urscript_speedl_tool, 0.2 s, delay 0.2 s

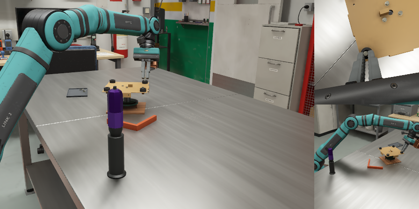R -46 274 1320, -3 90 -44, -100 0 8, 8. Base. Camera 398, 1 29 96, 100 -2 0

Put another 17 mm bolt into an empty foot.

speedl(in_tool([-0.003, 0.000, 0.006, 0.00, 0.00, 0.00]), a=5)
rq_move(254)
set_base([0.000, 0.000, 0.00])
